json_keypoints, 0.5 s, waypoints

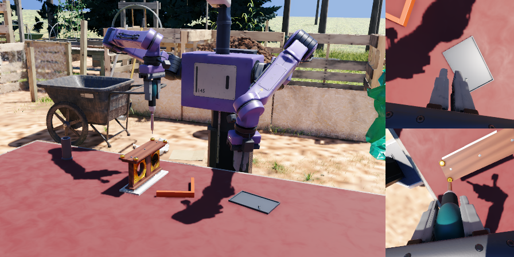R 416 -136 307, 0 0 -100, 98 -18 0, 35. L 532 275 141, -15 -13 -98, -66 75 0, 11. Base. Camera 1642 650 593, -86 -43 -27, -45 89 2
{"right": {"points": [415.9, -135.8, 426.7, 389.1, -130.7, 306.7, 442.8, -140.5, 306.7]}, "left": {"points": [550.2, 290.9, 258.3, 522.1, 286.3, 140.7, 542.2, 263.2, 140.8]}, "base": [0.0, 0.0, 0.000]}

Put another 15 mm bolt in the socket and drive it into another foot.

{"right": {"points": [416.0, -135.5, 427.5, 394.0, -131.4, 307.5, 438.1, -139.4, 307.5]}, "left": {"points": [493.5, 330.6, 176.0, 526.6, 369.1, 66.2, 543.0, 343.2, 66.3]}}
